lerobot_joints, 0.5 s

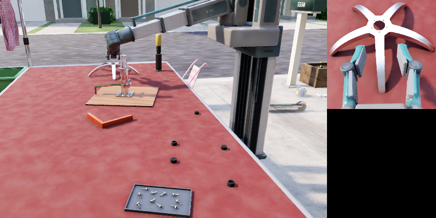R joints -11 76 131 140 -55 -93 -71, 739 -54 123, -3 -84 -55, -100 4 -1, 50. Torso joints 694. Base. Camera 786 1658 456, -18 -91 -36, -98 20 0
{"j1.pos": -11.1, "j2.pos": 76.0, "j3.pos": 130.7, "j4.pos": 140.1, "j5.pos": -54.7, "j6.pos": -93.1, "j7.pos": -70.7, "grip.pos": 52, "t1.pos": 694.0, "forward.pos": 0.0, "left.pos": 0.0, "turn_left.pos": 0.0}

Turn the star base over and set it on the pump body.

{"j1.pos": -11.5, "j2.pos": 75.4, "j3.pos": 134.0, "j4.pos": 143.3, "j5.pos": -54.5, "j6.pos": -92.9, "j7.pos": -70.4, "grip.pos": 52, "t1.pos": 694.1, "forward.pos": 0.0, "left.pos": 0.0, "turn_left.pos": 0.0}
